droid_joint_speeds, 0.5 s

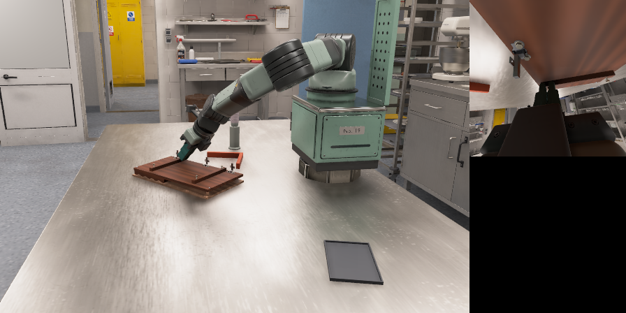R joints -56 89 -60 122 -43 -30 -45, 465 -108 51, 45 -48 -76, 73 69 0, 6. Camera 513 1210 443, -16 -94 -29, -99 16 0

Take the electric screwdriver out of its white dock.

[0.00, -0.03, -0.01, 0.01, -0.02, 0.00, -0.01, 0.78]
